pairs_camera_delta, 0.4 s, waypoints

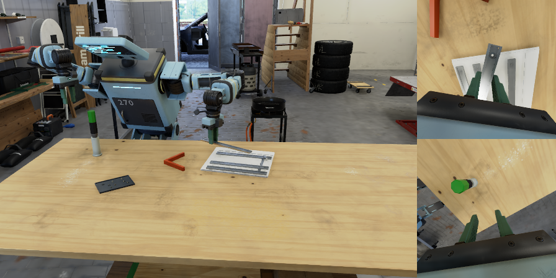R -673 -187 1628, 2 94 35, -45 32 -83, 38. L 23 7 1609, 1 94 35, 61 -29 74, 24. Base. Camera 681, -2 -94 -35

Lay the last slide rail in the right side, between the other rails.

R: position x=+0 y=+0 z=+0 | L: position x=+61 y=+2 z=+5 rotation rx=-0.5 ry=-19.3 rz=-7.5 grip=-14 | base forward=+0 left=+0 turn_left=+0.0
